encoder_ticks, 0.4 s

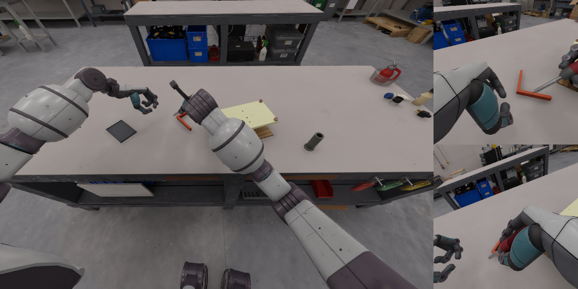R joints 64 5 -49 109 5 -82 96, 715 229 161, 21 69 -70, 93 -37 -8, 21, tips 20 35 153, 34 77 155, 9 77 154. L joints 57 60 -24 92 88 -63 10, 737 408 108, -15 -47 -87, -98 17 7, 4, tips 25 -41 133, 26 -76 136, 9 -54 93. Torso joints 417. Base. Head 8 54. Camera 215 10 599, 58 8 -81, 14 -99 0
2780,2105,1489,3289,2103,1120,3141,21,20,35,153,34,77,155,9,77,154,2697,2733,1780,3093,3046,1335,2158,4,25,-41,133,26,-76,136,9,-54,93,417,0,0,2048,2139,2662

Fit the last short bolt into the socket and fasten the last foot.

2923,2158,1485,3250,2228,981,3140,6,25,61,145,31,63,150,8,70,151,2718,2722,1760,3087,3006,1330,2145,4,24,-41,133,26,-76,135,9,-54,92,417,0,0,2048,2138,2662
